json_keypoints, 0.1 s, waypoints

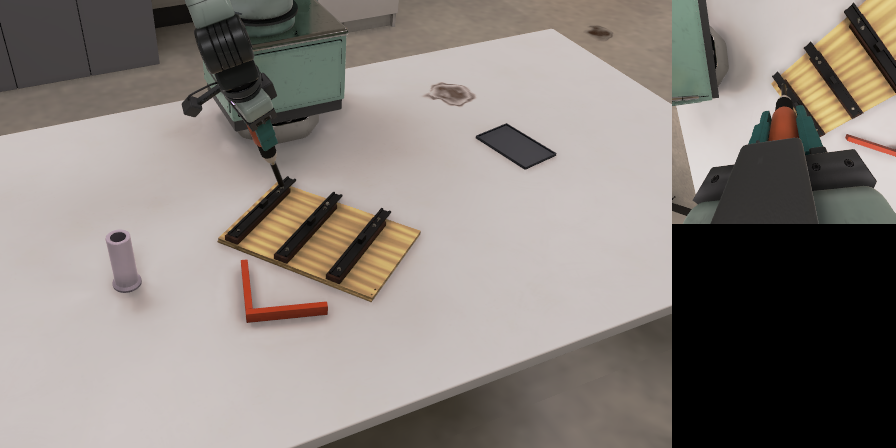R 313 -140 179, -24 32 -92, 97 16 -19, 35. Camera 1382 -508 884, -70 34 -63, 42 91 2
{"arm": {"points": [341.9, -178.1, 289.6, 286.9, -144.4, 184.7, 340.0, -135.4, 174.1]}}

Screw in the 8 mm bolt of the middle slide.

{"arm": {"points": [355.4, -125.1, 315.1, 324.4, -99.4, 201.6, 344.0, -96.2, 198.7]}}
